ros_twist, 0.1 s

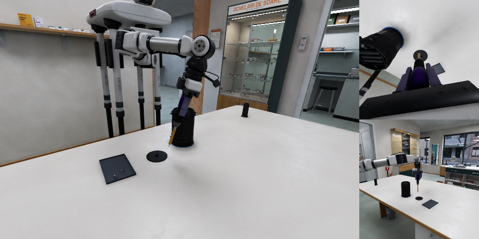R 799 -187 201, -22 -18 -96, 85 -52 -9, 35. Base. Camera 1242 -581 377, -71 62 -34, 65 76 3

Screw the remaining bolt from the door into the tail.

twist: {linear: {x: -0.068, y: 0.056, z: 0.213}, angular: {x: 0.30, y: -0.01, z: 0.90}}
gripper: {position: 0.000}
cmd_vel: {linear: {x: 0.000, y: 0.000}, angular: {z: 0.00}}
